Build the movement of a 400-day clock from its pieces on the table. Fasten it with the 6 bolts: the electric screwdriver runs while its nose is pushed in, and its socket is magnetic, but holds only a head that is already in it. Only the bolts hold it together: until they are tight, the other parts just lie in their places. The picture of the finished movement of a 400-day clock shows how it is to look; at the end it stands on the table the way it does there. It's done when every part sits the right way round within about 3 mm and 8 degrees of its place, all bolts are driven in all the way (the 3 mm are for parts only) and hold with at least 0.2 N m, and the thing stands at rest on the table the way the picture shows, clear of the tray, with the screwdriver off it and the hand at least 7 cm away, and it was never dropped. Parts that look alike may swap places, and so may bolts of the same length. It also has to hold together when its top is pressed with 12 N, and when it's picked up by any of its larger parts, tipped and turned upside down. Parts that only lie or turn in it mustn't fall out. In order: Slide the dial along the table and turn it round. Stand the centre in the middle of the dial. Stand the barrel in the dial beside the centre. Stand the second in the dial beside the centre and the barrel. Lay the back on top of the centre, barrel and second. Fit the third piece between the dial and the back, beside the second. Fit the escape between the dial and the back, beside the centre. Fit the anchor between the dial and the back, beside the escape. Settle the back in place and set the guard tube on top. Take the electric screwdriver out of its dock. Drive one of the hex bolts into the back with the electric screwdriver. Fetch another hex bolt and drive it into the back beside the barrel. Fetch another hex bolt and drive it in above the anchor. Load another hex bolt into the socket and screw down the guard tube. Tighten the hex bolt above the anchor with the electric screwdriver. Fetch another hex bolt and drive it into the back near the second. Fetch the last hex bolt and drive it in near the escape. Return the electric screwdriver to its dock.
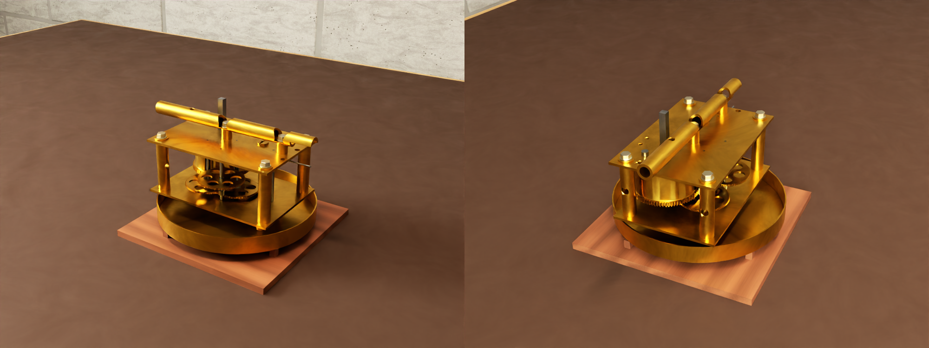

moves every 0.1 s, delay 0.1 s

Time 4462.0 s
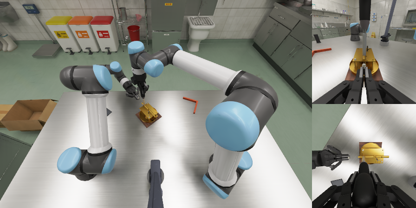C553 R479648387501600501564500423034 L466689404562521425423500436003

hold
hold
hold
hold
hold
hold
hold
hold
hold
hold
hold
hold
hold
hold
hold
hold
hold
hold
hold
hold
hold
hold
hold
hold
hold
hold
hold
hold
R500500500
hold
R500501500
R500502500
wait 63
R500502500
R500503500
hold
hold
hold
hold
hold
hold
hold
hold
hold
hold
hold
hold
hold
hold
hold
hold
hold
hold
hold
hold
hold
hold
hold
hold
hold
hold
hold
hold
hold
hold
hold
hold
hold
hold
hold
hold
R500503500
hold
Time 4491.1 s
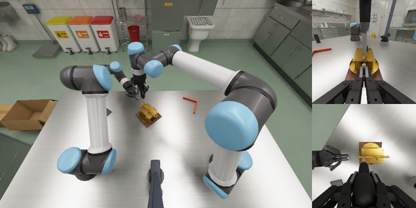C553 R479649387501600501564500423034 L466689404562521425423500436003

hold
hold
hold
hold
hold
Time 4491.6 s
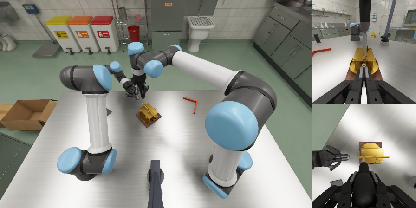C553 R479649387501600501564500423034 L466689404562521425423500436003

hold
hold
hold
hold
hold
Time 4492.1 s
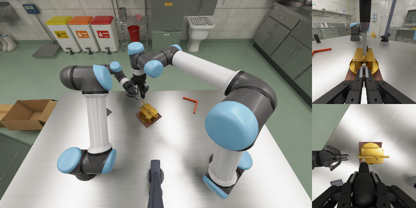C553 R479649387501600501564500423034 L466689404562521425423500436003

hold
hold
hold
hold
hold
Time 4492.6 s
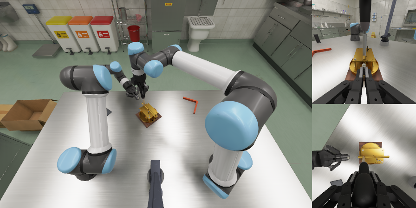C553 R479649387501600501564500423034 L466689404562521425423500436003

hold
hold
hold
hold
hold
